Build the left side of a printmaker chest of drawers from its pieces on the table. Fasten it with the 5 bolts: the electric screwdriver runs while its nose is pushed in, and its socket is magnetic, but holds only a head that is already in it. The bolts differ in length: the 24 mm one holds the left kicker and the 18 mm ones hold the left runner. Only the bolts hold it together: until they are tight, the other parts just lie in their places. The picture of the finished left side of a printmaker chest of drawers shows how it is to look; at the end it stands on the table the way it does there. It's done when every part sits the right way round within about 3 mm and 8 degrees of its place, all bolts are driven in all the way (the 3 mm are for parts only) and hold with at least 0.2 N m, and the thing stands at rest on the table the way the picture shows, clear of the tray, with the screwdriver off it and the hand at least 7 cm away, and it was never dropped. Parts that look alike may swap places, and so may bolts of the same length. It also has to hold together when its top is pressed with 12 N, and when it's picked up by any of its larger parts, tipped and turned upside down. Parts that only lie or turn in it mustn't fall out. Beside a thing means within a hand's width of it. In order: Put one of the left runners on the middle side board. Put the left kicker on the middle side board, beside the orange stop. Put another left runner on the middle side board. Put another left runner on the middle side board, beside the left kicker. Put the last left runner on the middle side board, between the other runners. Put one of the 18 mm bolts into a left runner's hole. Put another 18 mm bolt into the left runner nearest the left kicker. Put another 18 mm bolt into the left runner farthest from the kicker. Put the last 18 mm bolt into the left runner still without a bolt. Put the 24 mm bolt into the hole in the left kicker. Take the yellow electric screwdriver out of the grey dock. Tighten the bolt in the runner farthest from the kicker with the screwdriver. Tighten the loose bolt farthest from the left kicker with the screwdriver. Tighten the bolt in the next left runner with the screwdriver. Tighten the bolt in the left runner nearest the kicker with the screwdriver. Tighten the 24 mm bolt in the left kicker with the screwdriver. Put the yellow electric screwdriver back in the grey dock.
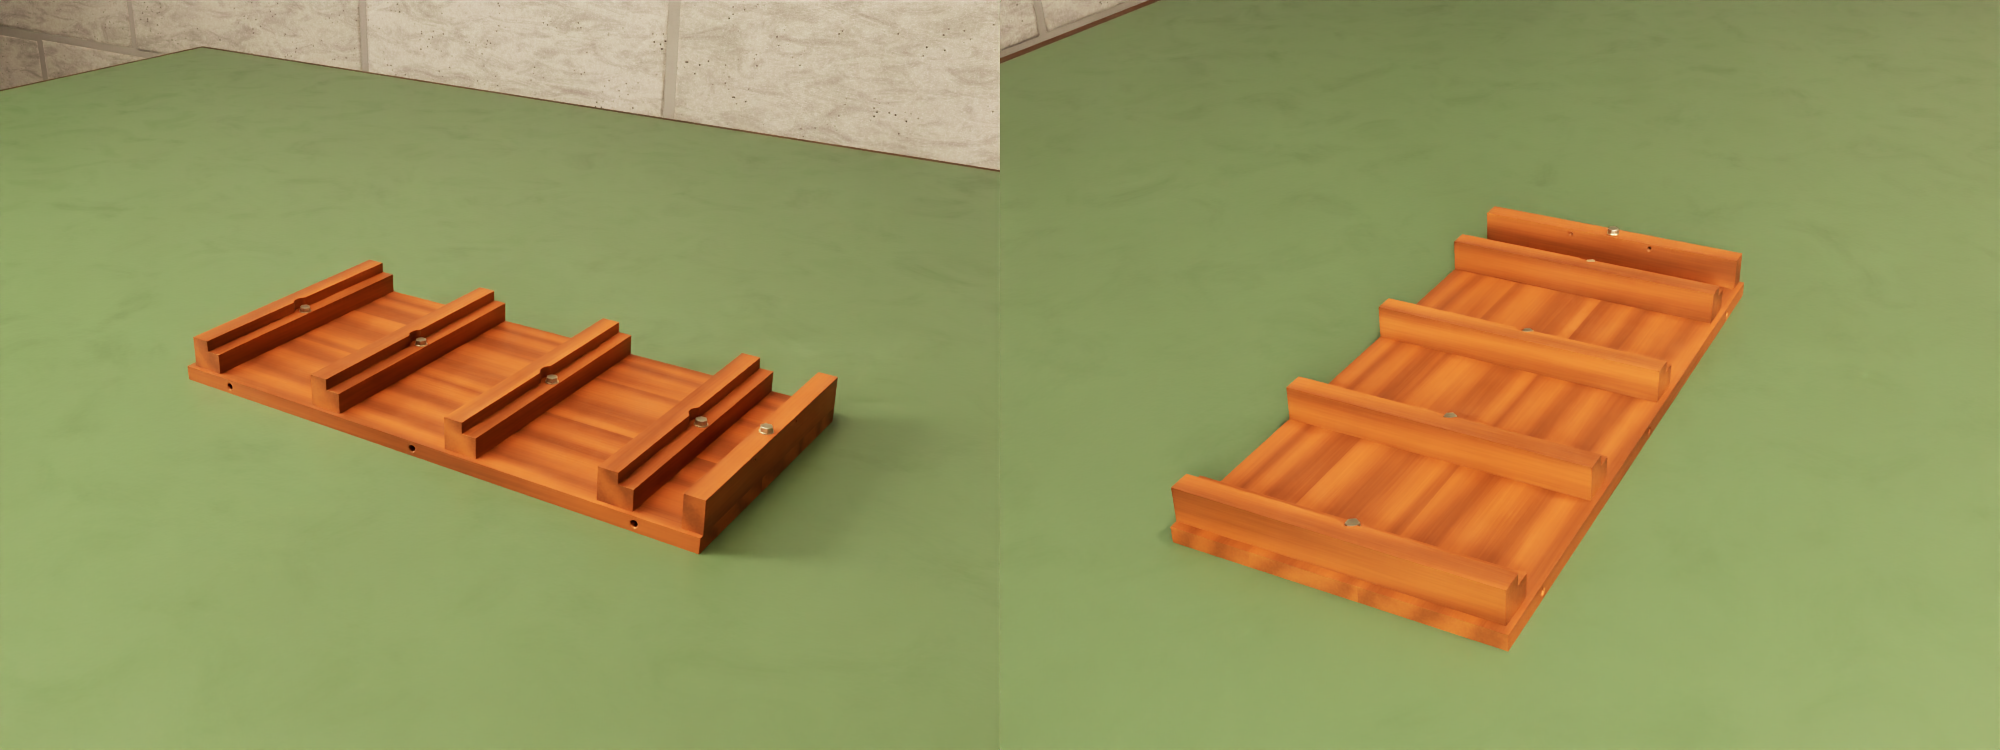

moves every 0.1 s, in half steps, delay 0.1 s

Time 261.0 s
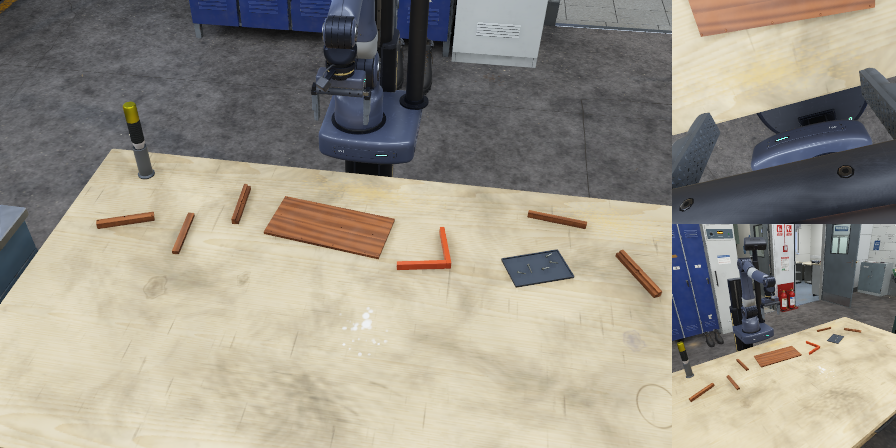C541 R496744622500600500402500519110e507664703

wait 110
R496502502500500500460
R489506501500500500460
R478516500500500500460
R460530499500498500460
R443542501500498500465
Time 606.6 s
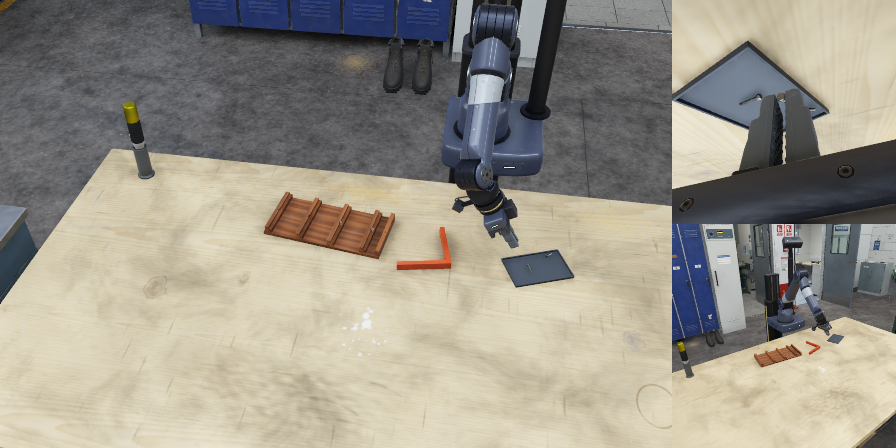C541 R598800571549587492515500599006e584687630

R391496532505504529500
R390494530507502528500
R390494530506502526500
R390494530504504527500
R391496532505504529500
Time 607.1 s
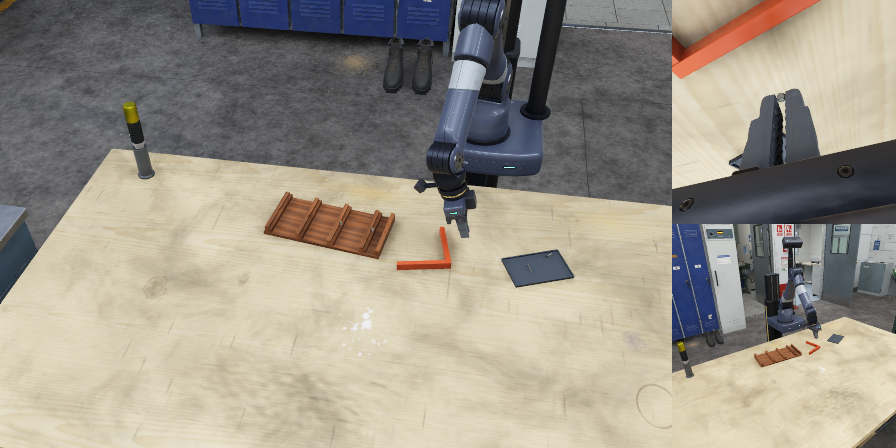C541 R568799579526596495518500598006e577683637

R391496532507504528500
R390494530507504528500
R390494530505504529500
R394494529505504529500
R394494529507504528500
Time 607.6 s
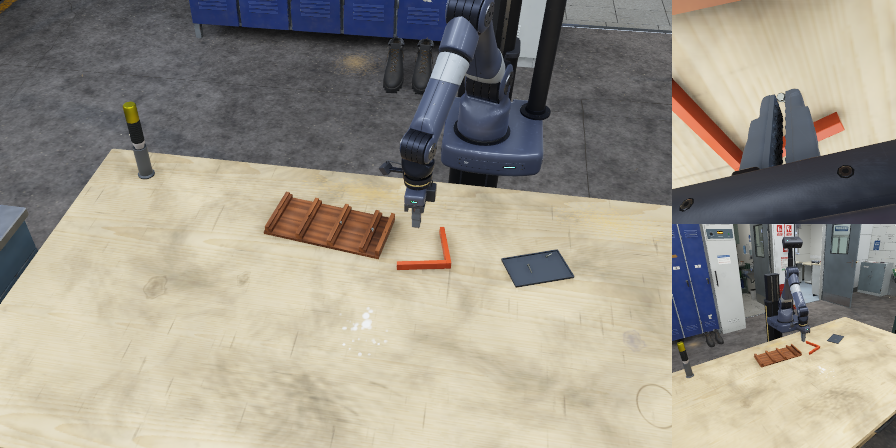C541 R539798588501600499522500598006e570682642

R390496530507504528500
R390496530506504526500
R392496529506504526500
R392494529507504528500
R392494529507504528500
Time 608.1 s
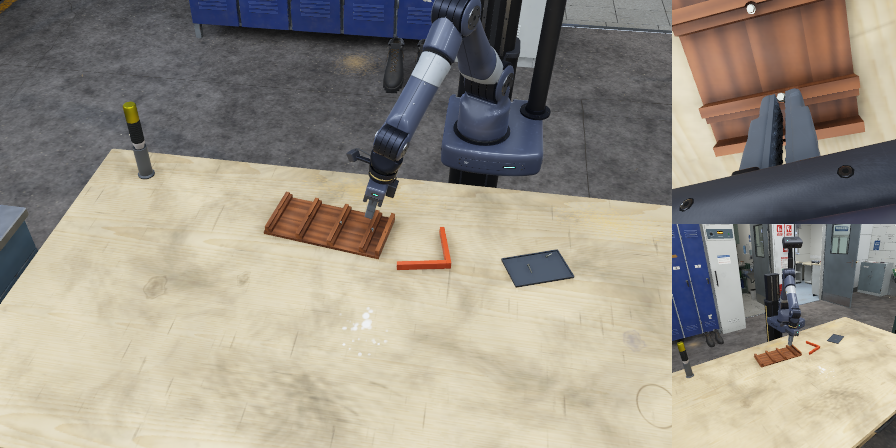C541 R510796596477597505526501597006e563684644

R390496530508502527500
R389496531508502527500
R390496530507504528500
R392496529507504528500
R390496530508504527500
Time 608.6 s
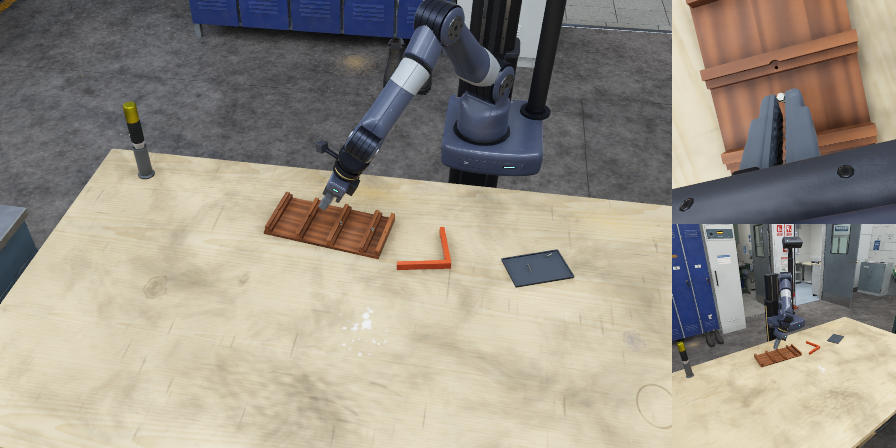C541 R480795604455588513529500596006e554690643

R398498529508504525500
R408502526507502523500
R432514519504502518500
R460528513503502512500
R483530506
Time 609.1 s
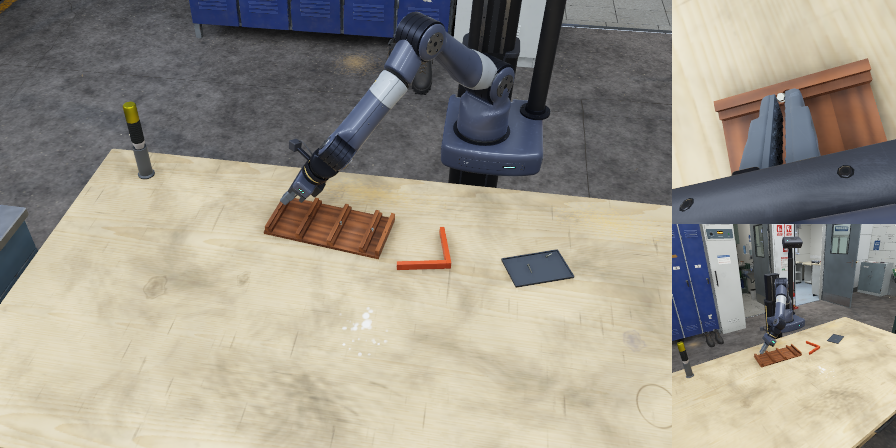C541 R457797610440577520532500595006e543699643

R495524503
R501512502
hold
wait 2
R500500500
hold
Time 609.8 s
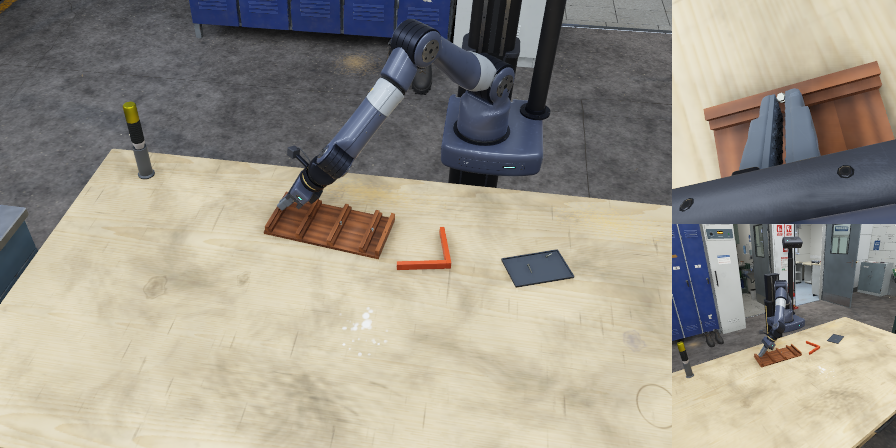C541 R456801611438576520532500595006e541702641

hold
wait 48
R503500501496500502500
R504504503495500503500
R504504503495500503500
R501504502
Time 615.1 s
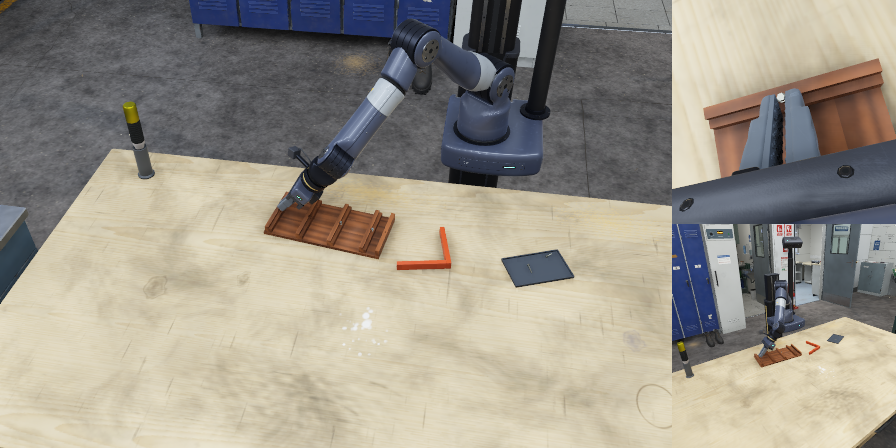C541 R456802611438576519532502595006e541702641

R501504502
hold
hold
R503502501
hold
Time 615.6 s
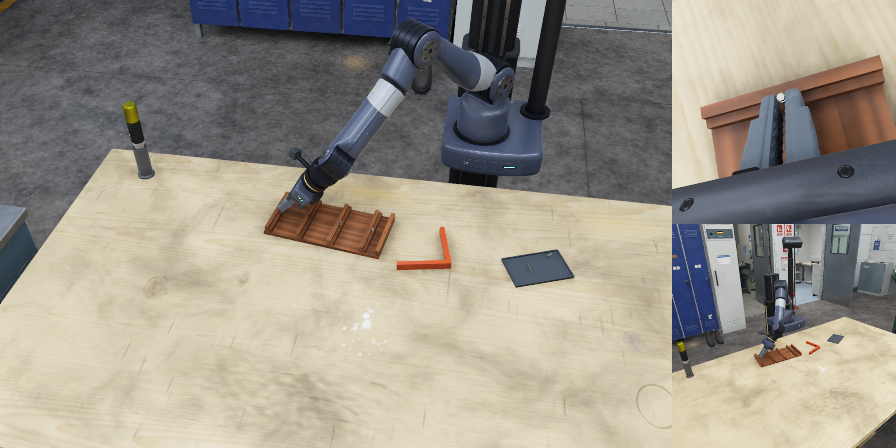C541 R456803611437576518532504595006e541702641

R500502500
R500504500
R501506502
R501504502
R501504502
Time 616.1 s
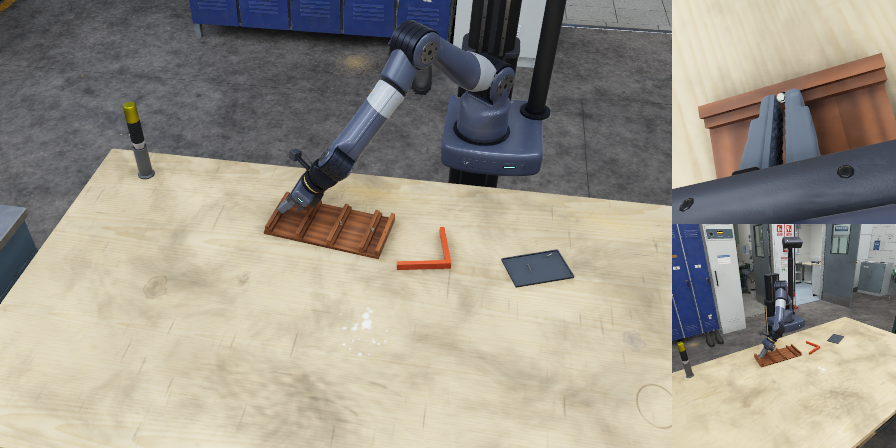C541 R456804611437576518532504595006e540703641

hold
hold
hold
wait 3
R501498502500500500514
R501498502500500500505
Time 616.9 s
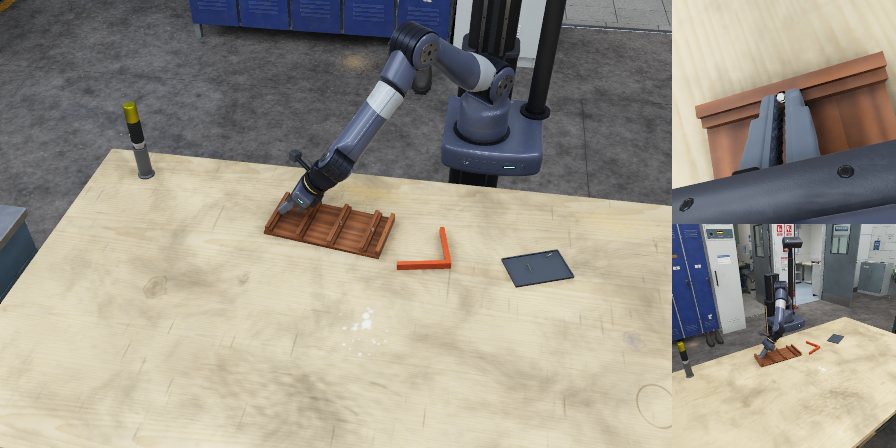C541 R456805611437576518532504595006e540703641

hold
hold
hold
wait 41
R503498501
R504492500
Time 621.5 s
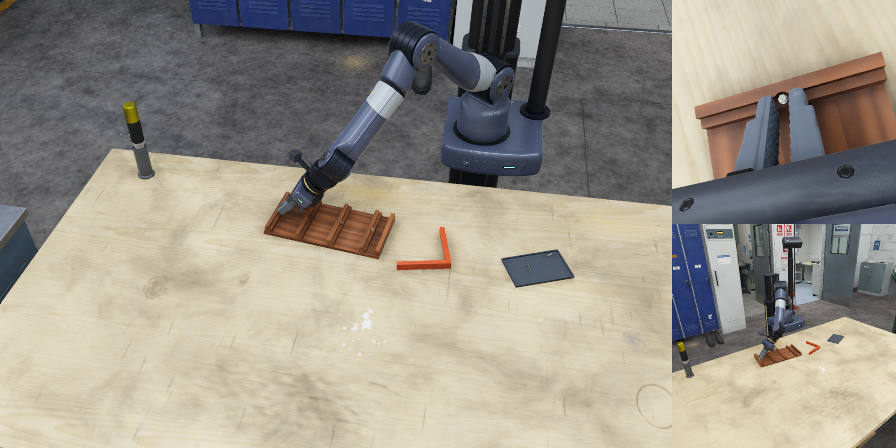C541 R456805611437576518532504595011e540703641

R506480499
R509464500
R520452495499498498500
R545450487498492492500
R572460479497484484500
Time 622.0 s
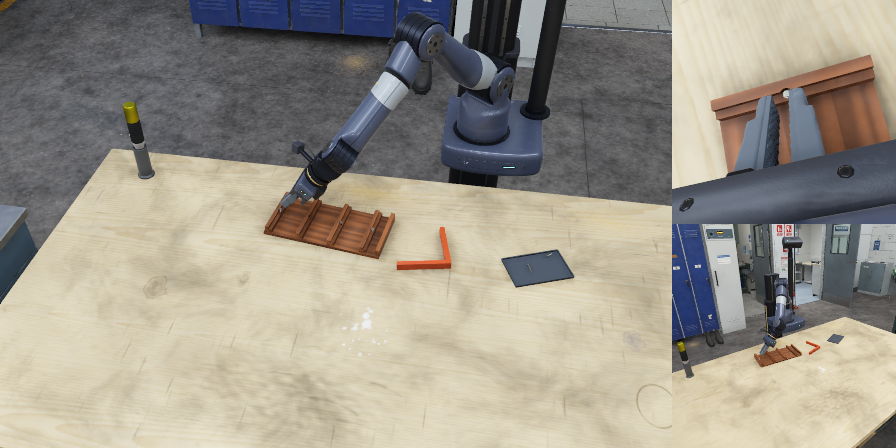C541 R459797610438577517530504595011e543699643

R592478474496476478500
R602496473495472476500
R606504471496472473500
R608504471497472470500
R607504469499470470500
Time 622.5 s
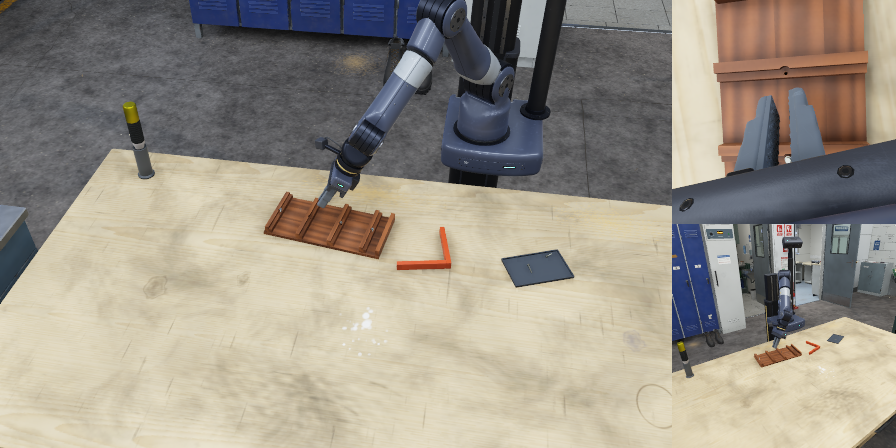C541 R485794602454589501508503600011e555686647

R609504468501470471500
R610506470503470470500
R609506468504470471500
R611506467506470471500
R609504468506472471500
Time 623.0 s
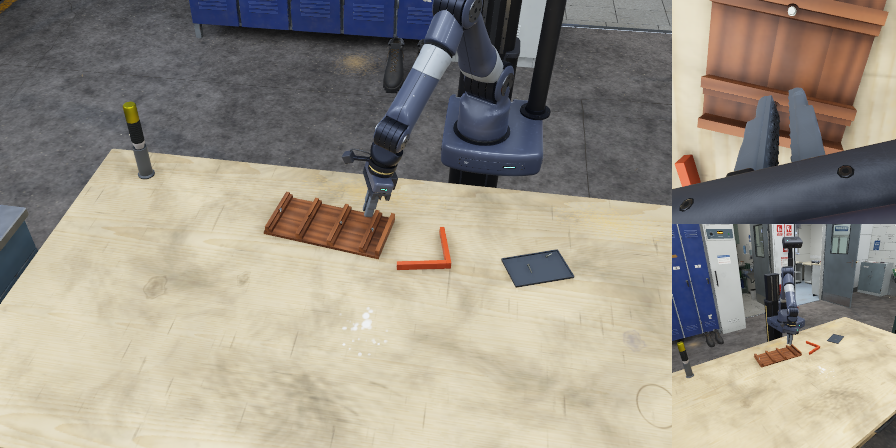C541 R514795594479598494481502598011e564681647

R607504469509472472500
R607504469509470473500
R607506469511470472500
R607504469514470473500
R605504470515472475500
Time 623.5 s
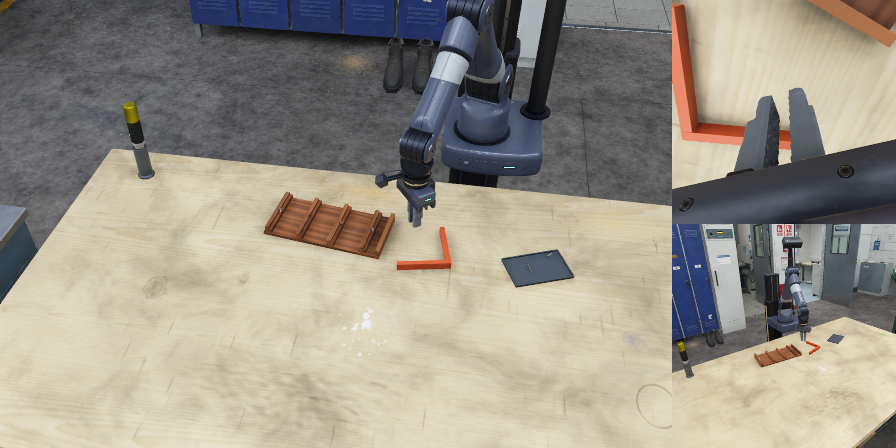C541 R543796585505600501455501590011e571682642

R604506472513472476500
R604506472516472477500
R604506472518472478500
R604504472518472478500
R602504471516472479500
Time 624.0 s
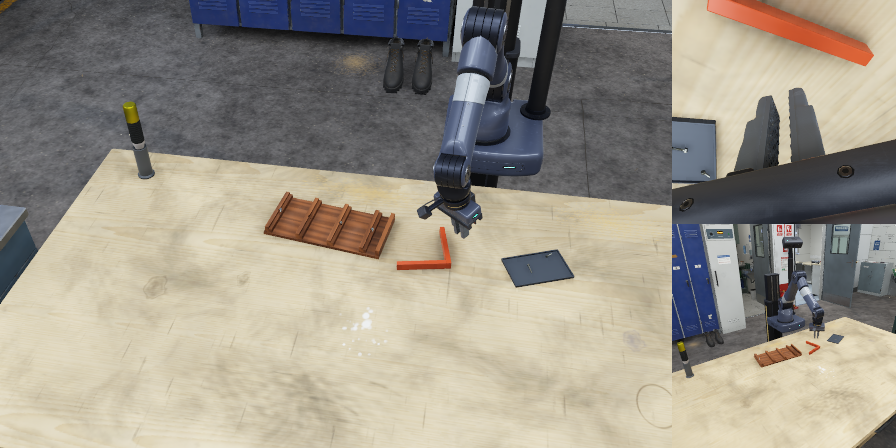C541 R572798577522595520433500575011e578689630

R600504472518472482500
R600504472521472483500
R598502473521474483500
R594502475519474484500
R589502477520476486500
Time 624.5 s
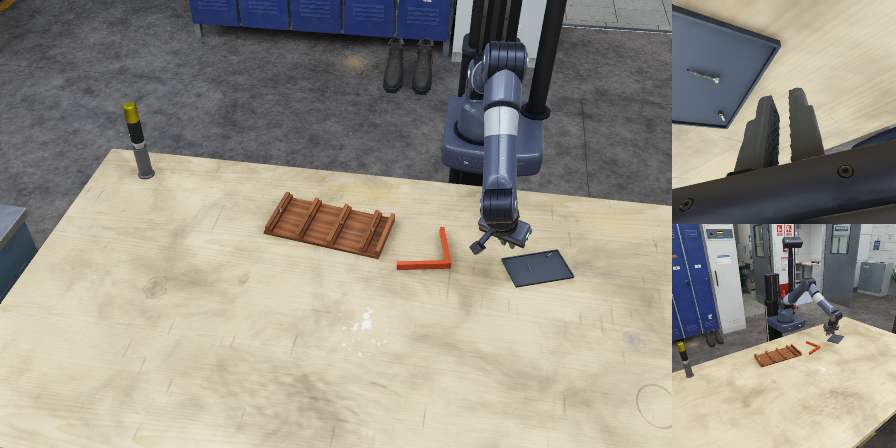C541 R597798569528586542418500557011e588702616

R583504478519478489500
R567504481515482490500
R551502487513486494500
R532500493507492497500
R517500498504496498500
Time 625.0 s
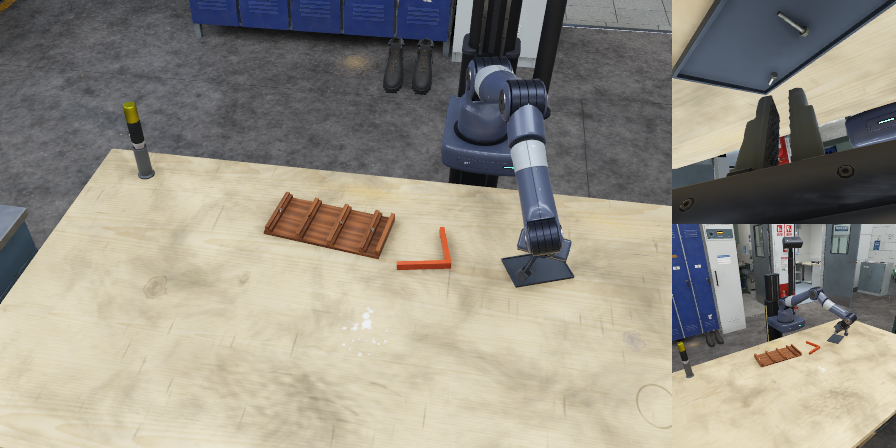C541 R618800563525575561408500539011e600720605

R504498500
hold
R499498503499500498500
hold
R498498501
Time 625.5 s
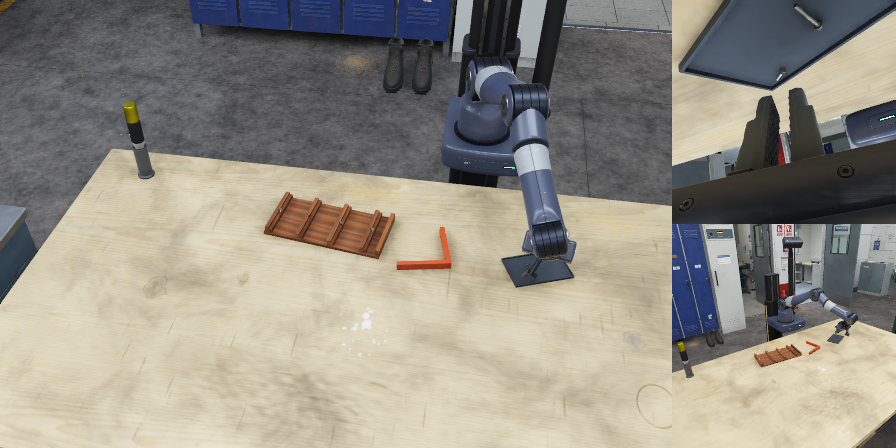C541 R619800563526574562407500538011e601723604

hold
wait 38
R500502504
R501510511
R504520518500498500500
R508528525500496500500
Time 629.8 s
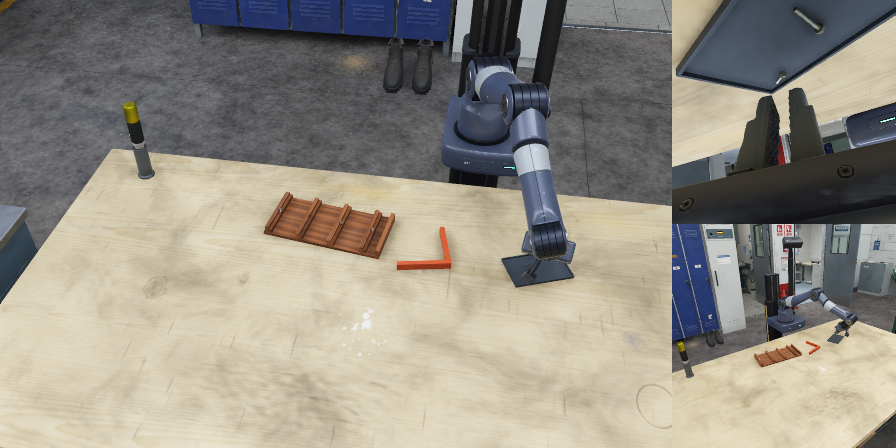C541 R619801564526574562407500538011e601722605

R511532528
R509526524
R506518517
R502512514
R502506508
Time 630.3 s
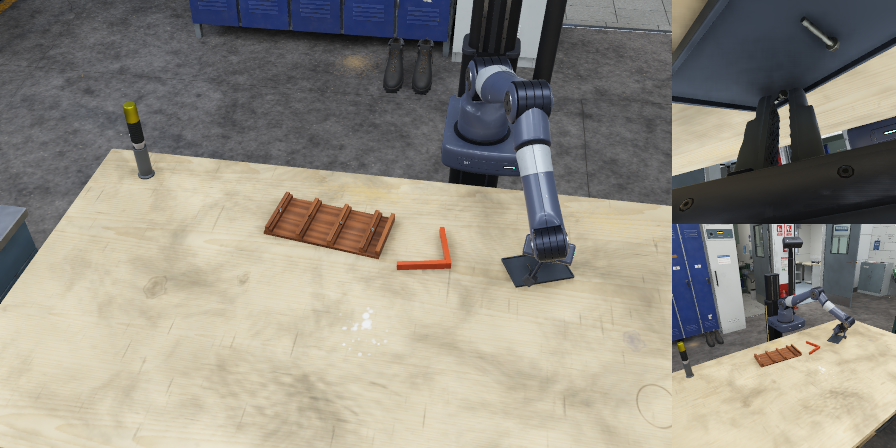C541 R622808570525574562407500536011e603721605

R500500504
R499500503500498500489
hold
hold
hold
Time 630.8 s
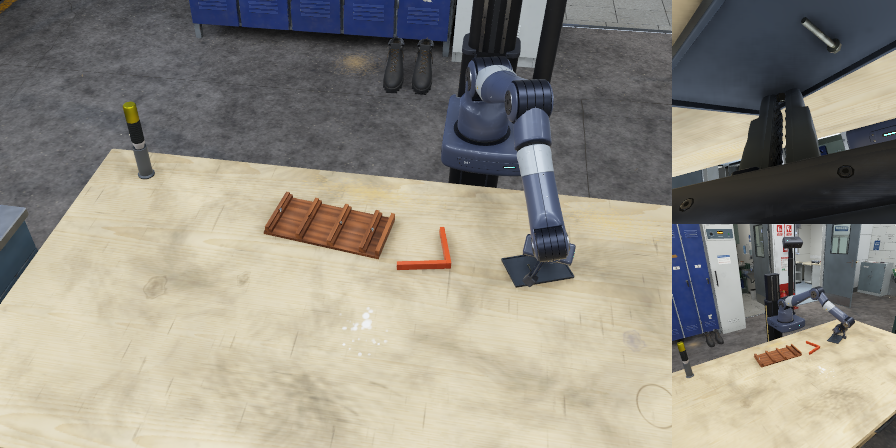C541 R622809571524574563407500535006e603721605

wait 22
R499498503
R500496500
R501494497
R500494496
R501498493
R500500491
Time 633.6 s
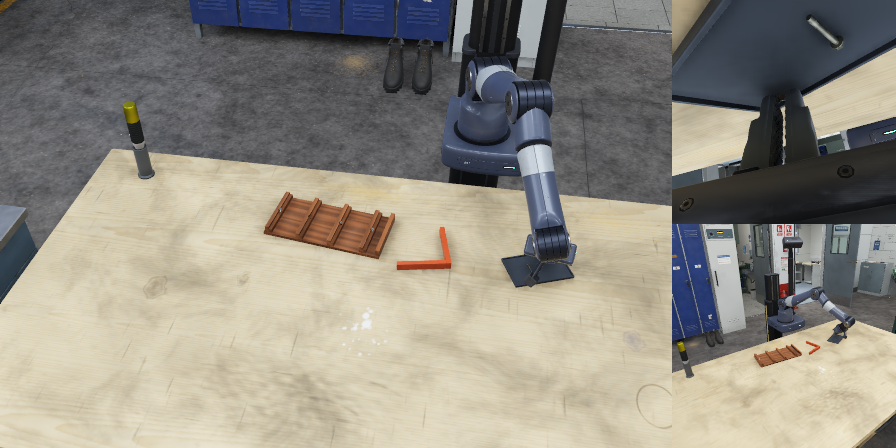C541 R622808569524574563406500535006e603721605

R501500493
R501502497
R500502500
hold
hold
